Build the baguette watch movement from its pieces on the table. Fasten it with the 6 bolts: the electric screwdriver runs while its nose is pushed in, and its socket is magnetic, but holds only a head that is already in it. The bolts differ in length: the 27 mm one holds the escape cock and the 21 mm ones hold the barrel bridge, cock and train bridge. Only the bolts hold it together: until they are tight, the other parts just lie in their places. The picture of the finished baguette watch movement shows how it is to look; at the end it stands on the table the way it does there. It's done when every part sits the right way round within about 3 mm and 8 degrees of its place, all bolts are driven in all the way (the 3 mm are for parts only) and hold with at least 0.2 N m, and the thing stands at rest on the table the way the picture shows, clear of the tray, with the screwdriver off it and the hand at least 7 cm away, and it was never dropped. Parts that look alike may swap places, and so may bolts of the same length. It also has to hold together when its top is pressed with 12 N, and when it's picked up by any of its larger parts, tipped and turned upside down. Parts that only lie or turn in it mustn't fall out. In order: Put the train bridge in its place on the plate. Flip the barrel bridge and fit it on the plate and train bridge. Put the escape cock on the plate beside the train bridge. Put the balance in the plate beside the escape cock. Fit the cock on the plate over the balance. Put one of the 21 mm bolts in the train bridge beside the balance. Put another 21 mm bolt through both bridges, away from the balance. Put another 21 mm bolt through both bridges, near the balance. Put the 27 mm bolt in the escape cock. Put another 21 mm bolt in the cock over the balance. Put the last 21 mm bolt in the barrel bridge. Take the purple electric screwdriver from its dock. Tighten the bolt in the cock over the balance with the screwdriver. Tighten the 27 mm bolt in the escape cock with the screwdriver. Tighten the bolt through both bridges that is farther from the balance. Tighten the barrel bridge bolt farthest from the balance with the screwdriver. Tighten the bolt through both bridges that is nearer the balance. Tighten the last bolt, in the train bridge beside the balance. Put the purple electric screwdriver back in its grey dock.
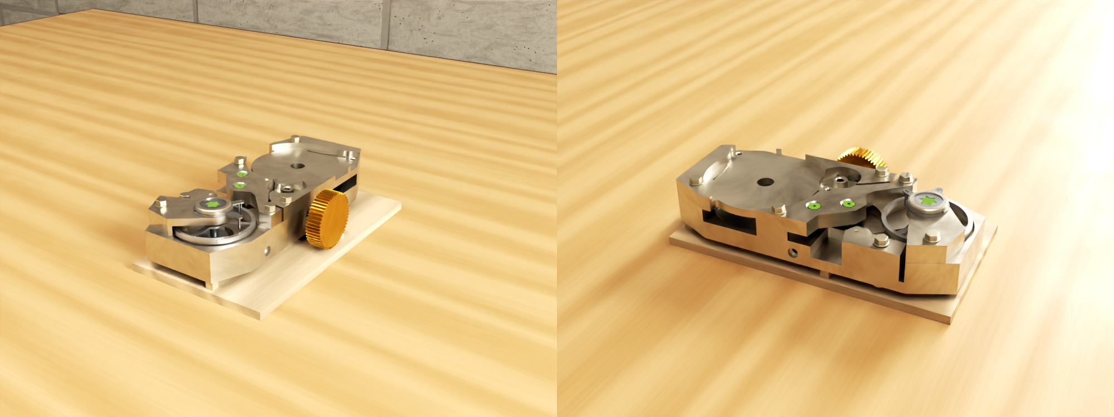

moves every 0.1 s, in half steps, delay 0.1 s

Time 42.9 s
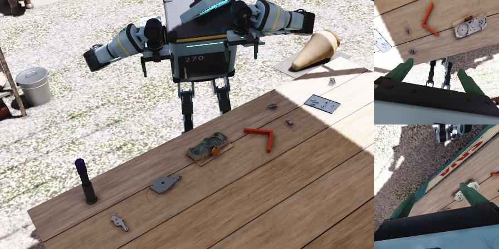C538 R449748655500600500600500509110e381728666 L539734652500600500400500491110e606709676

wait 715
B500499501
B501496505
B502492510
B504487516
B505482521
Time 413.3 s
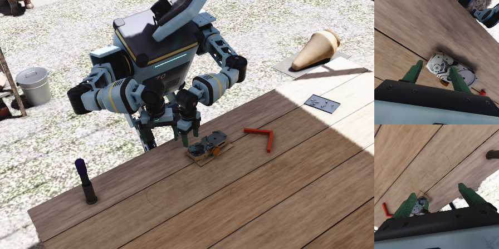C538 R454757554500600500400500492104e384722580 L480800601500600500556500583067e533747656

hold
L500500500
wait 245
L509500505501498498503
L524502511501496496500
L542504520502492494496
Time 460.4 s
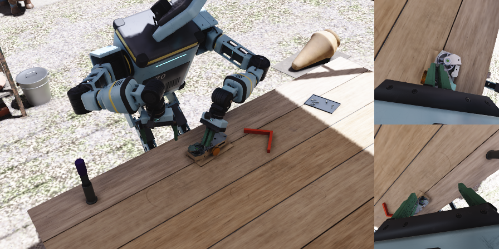C538 R454757554500600500400500492104e384722580 L495804598462585463430501572008e560764681

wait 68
L500502500
L501504498499500502500
L501506498501500502500
L502506501501500502500
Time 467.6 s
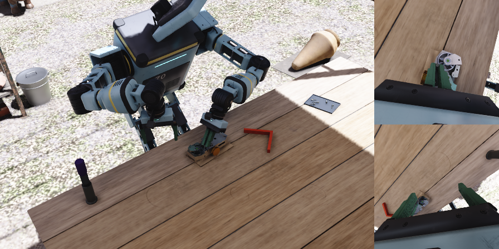C538 R454757554500600500400500492104e384722580 L495805597461584463430500572008e560764681

L500506500
hold
L500504500
hold
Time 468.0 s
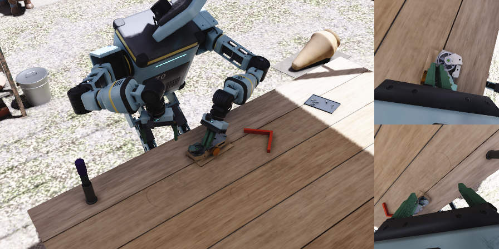C538 R454757554500600500400500492104e384722580 L495806598461584463430499572008e560765681

L500502500
L500502500
hold
hold
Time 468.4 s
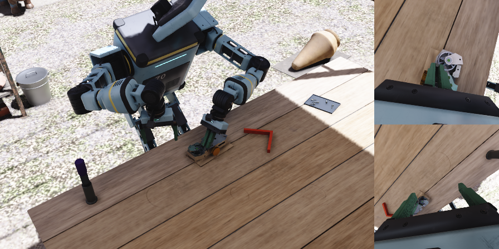C538 R454757554500600500400500492104e384722580 L495807598461584463430499572008e560765682

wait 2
L501500498
hold
L500502500
hold
L500504500
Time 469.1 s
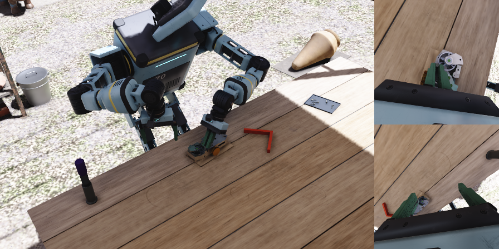C538 R454757554500600500400500492104e384722580 L495807597461584463430499572008e560765682

L500504500
L500504500
L500504500
L499504502
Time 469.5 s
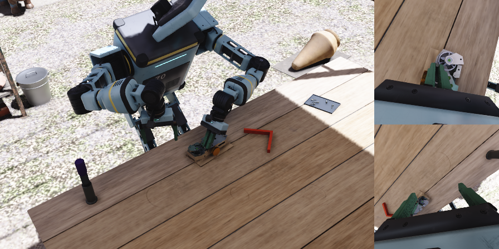C538 R454757554500600500400500492104e384722580 L495808597461584463430499572008e560766682

L499504502
L502504501
L502504501
L502504501
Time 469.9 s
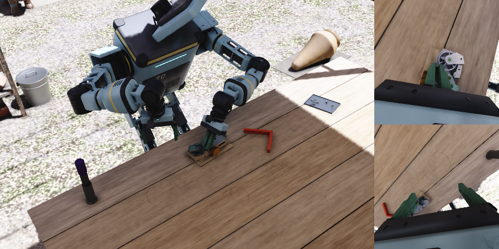C538 R454757554500600500400500492104e384722580 L495809598461584463430499572008e560766682

hold
L500500500
hold
hold
hold
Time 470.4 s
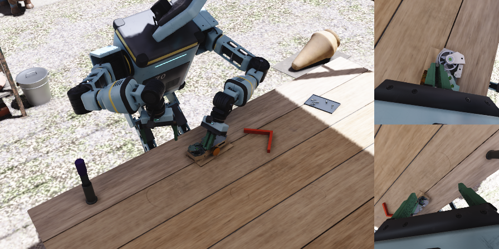C538 R454757554500600500400500492104e384722580 L495809598461584463430499572008e560766682

hold
hold
L500500500500500500514
L500500500500500500506
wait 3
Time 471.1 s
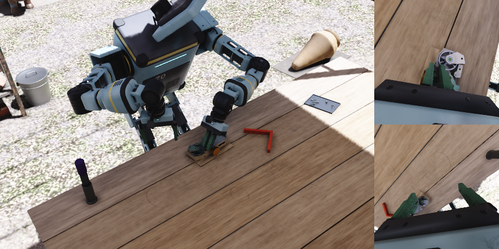C538 R454757554500600500400500492104e384722580 L495809598461584463430499572014e560766682

hold
L500498500
L501488502
L503476505500500500505
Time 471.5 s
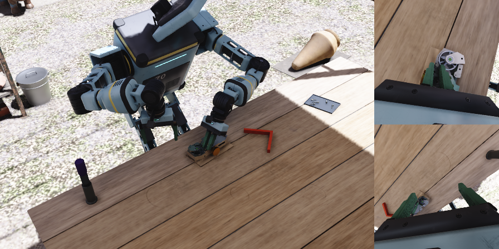C538 R454757554500600500400500492104e384722580 L495808598461584463430499572014e560766682

L505464505
L507456506500500500504e510472501
L509460506
L507472504
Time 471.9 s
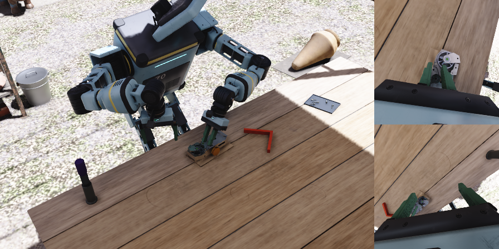C538 R454757554500600500400500492104e384721580 L496800599461584463430499572022e562761683

L501488502
hold
hold
L500500500
hold
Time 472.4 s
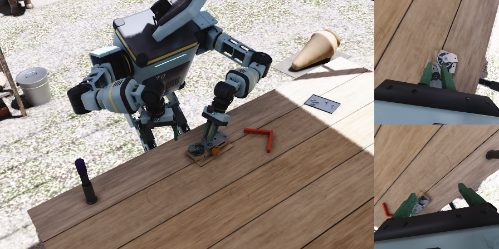C538 R454757554500600500400500492104e384721580 L497798599461584463430499572022e563760683

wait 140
B500503500
B500509500
B500515500
B500521500
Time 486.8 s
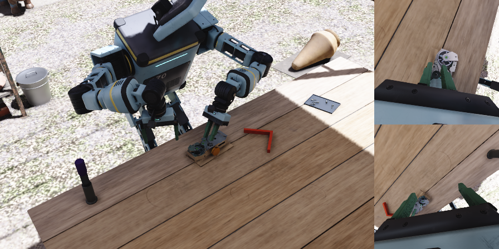C538 R457757556500600500400500492104e387721582 L499798601461584463430499572022e565760685

B500526500
B501530500
B501532499
B500534499
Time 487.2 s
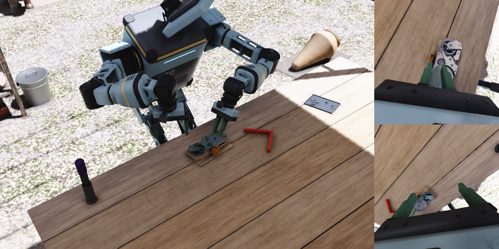C538 R467757563500600500400500492104e397721589 L510798608461584463430499572022e576760692

B500533500
B500532500
B500529500
B500525500
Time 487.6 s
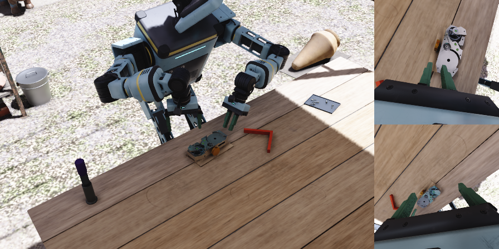C538 R479757571500600500400500493104e409721597 L522798617461584463430499572022e588760700

B501520500
B501515500
B500509500
hold
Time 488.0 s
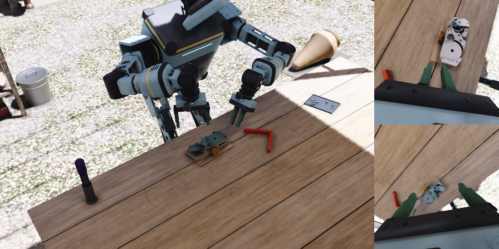C538 R485757575499600500400499493104e415721601 L528798620461584463430499572022e594760704

hold
hold
hold
hold
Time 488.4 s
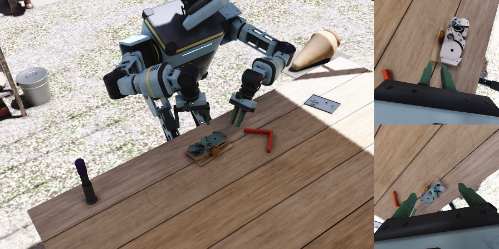C538 R485757575500600500400500493104e415721601 L527798620461584463430499572022e593760703

hold
hold
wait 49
L502500501
L514502508504498499500
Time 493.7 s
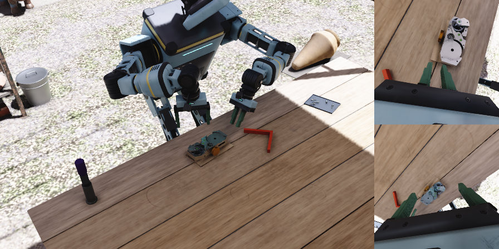C538 R485757575500600500400500493104e415721601 L528798620461584463430499572022e594760704

L533504517511498497500
L556506530520496495500
L574510539527494493500
L585510546532494490500
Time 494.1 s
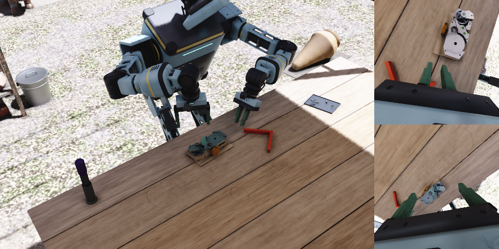C538 R485757575500600500400500493104e415721601 L537799625464589472428493570022e597758707

L591508547532494488500e521472520
L593510548532492488500
L594512550533492486505
L596510551533492486500
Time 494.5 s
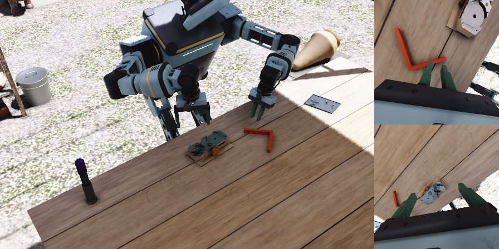C538 R485757575500600500400500493104e415722601 L557801636473596493424483562022e601753712

L598510551533492484500
L596508551531492484497e509478511
L596510551531492484500
L597510549532492482500
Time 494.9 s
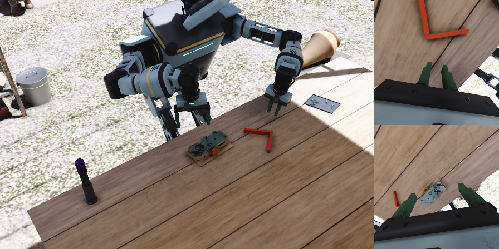C538 R485757575500600500400500493104e415721601 L578803648484598515418478553024e604749715

L595510548530492481500
L595508548530492479500e502476499
L597506547529492479500e500464494
L597504547529494479504e496464491
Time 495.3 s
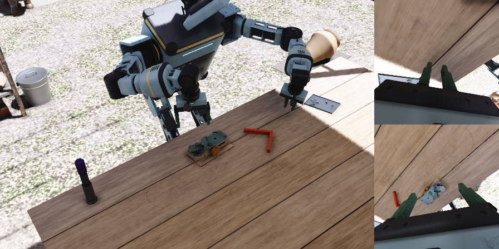C538 R485757575500600500400500493104e415721601 L599805659495593537412479542024e604745715

L597504549529494479500e495474488
L597506549527494476500e492482483
L597504547527494476500
L597504547527496476500
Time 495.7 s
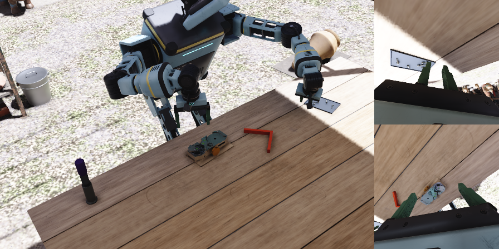C538 R485757575500600500400500493104e415721601 L621805670507583556407486534028e602741712

L595508548526496474500
L591506545523496475503e485518477
L580512540520498479500
L550524524514500485495
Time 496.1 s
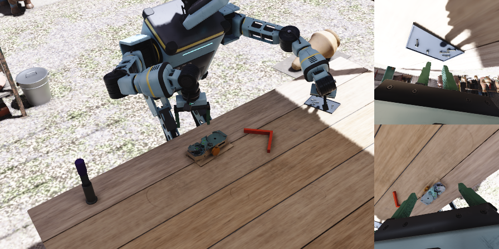C538 R485758575500600500400500493104e415722601 L641807680518568571404496528031e599746707

L520538510506502491500
L504536501
L500524500
L499512498500500500500
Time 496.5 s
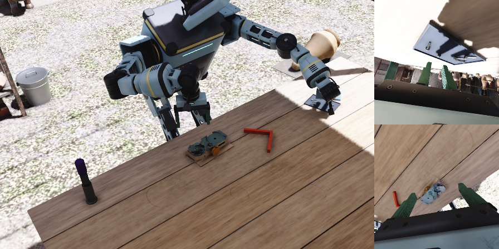C538 R485757575500600500400500493104e415722601 L646813683521564574404500528026e597752704

hold
hold
hold
hold
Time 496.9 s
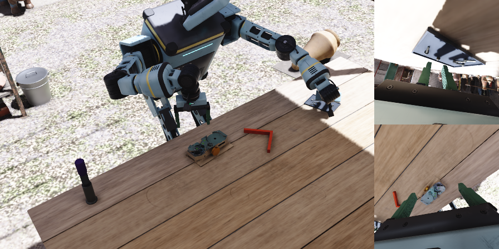C538 R485757575500600500400500493104e415722601 L646814683521564574404500528026e596752704

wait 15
L500502500500500500493
L500506500
L498510499500500500496
L498510499
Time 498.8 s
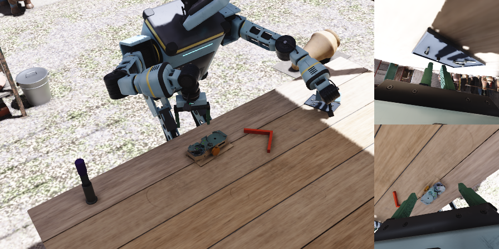C538 R485757575500600500400500493104e415722601 L646815683521564574404500528015e596753703

L500510500
L500510500
L500512500
L500510500
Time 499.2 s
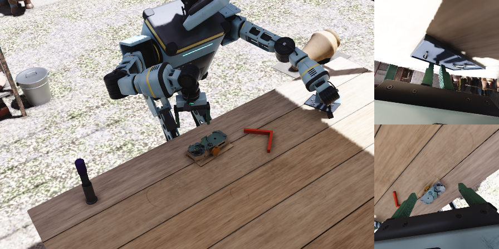C538 R485757575500600500400500493104e415722601 L646817683521564574404500528015e594755703

L500506500500500500503
L500504500
L500504500500500500496
L500500500
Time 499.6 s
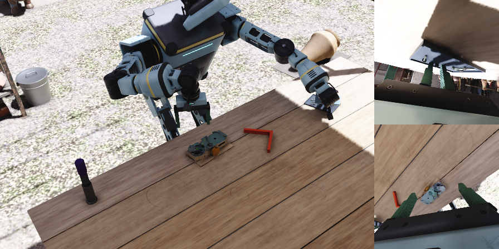C538 R485757575500600500400500493104e415722601 L646819683521564574404500528016e594756702

hold
hold
hold
hold
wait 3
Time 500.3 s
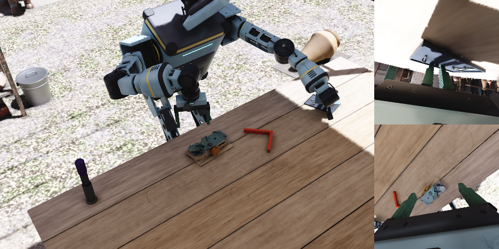C538 R485757575500600500400500493104e415722601 L646819683521564574404500528014e594756702

L500500500500500500486
hold
hold
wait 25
L500496500
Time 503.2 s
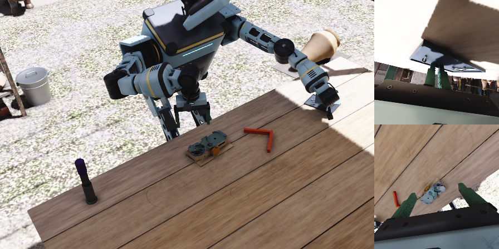C538 R485757575500600500400500493104e415722601 L646819683521564574404500528008e594756702

L500482500
L494466498498500501500
L475454491494500507500
L453450481492502512500
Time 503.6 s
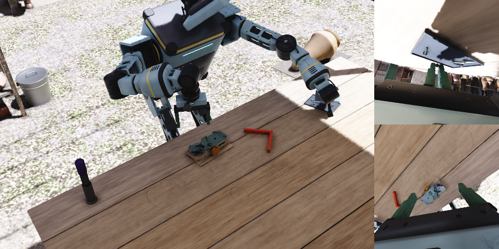C538 R485757575500600500400500493104e415722601 L643812682520566572404499528008e598749706

L429466471489504518500
L412484466484504522500e515468521
L404492464481504524500e511466513
L400496463481504524500
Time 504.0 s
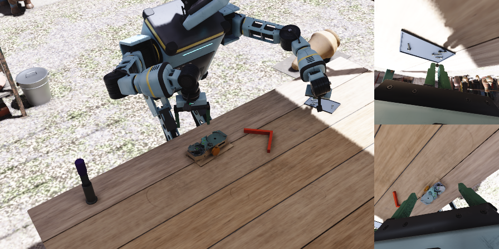C538 R485757575500600500400500493104e415721601 L626807674513576563406488533008e602741711

L400498463481506524500e504488507
L401496459481506526500
L400496456479506523500
L399498458479506523500e501498498
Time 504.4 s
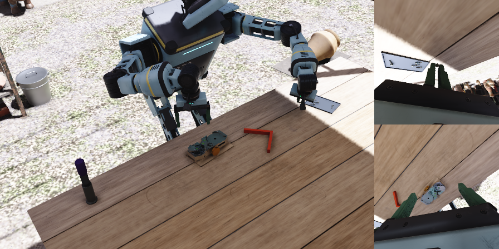C538 R485758575500600500400500493104e415721601 L604806666502586551411478540008e603740713

L402494457480508521500
L400494456478508521500
L398494456478508521500
L399494458478508521500e493502488
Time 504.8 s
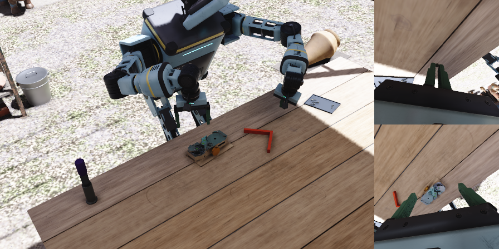C538 R485757575500600500400500493104e415721601 L582804656491593537418472550008e602740711

L399492458476508518500
L401490459474510518500
L403494459476510518500
L404494457477508517500
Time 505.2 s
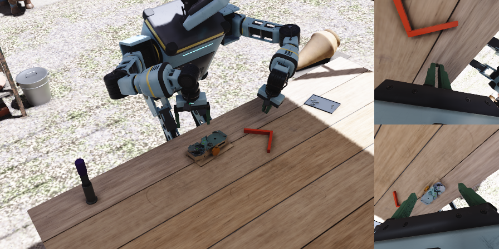C538 R485757575500600500400500493104e415722601 L560802647480596520426471561008e599742707

L404492457475508514500
L401488459473510516500
L399486458473510516500
L399486458474508514500e475508470
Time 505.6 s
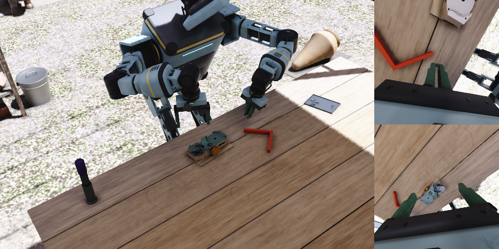C538 R485757575500600500400500493104e415722601 L538800638470595504434476571008e595745701

L401488459472508511500
L403490459472510511500
L403490461472510511500e467512468
L405490462472508511500
